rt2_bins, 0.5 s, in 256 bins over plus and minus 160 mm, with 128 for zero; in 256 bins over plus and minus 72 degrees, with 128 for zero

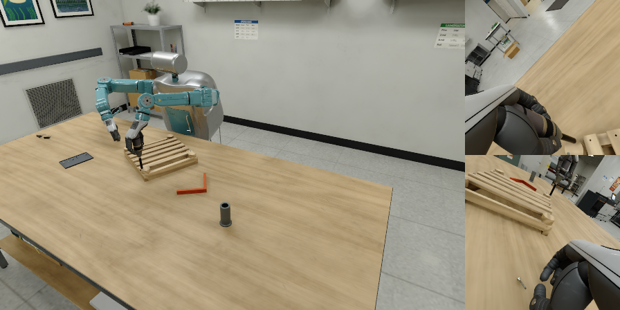R 520 -179 23, -16 18 -97, 69 72 2, 0, tips 17 36 107, 18 59 108, 6 44 74. L 728 230 163, -9 3 -100, -100 0 9, 25, tips 20 -27 123, 23 -67 124, 5 -66 123. Base. Camera 1487 1180 761, -75 -45 -49, -50 87 -2

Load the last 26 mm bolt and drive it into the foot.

0 128 128 128 128 128 128 253 128 128 128 128 128 128 128 128 128 128 127 125 128 128 128 230 128 128 128 128 128 128 128 128 128 128 128 128
